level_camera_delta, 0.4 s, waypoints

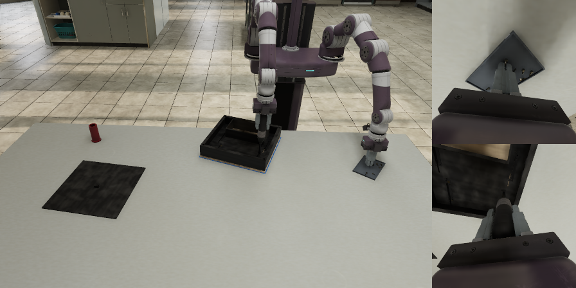R 203 701 1165, 0 100 0, 100 0 -1, 35. L 691 860 1112, -1 99 -11, 99 0 -11, 2. Base. Camera 877, 0 56 83, 100 0 0

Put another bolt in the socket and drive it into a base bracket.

R500503500500500500490 L500477499500500500499 B500500500
